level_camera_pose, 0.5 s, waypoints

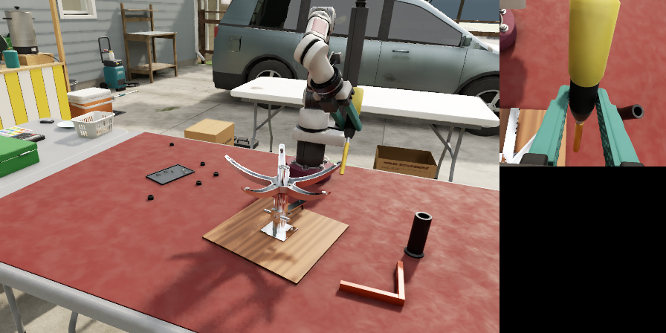R 262 260 865, 54 75 38, 74 -22 -64, 29. Camera 557, 1 40 92, 100 -3 0
R565565466554575538574478436029

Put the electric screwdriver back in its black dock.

R567569466502582557599491509000
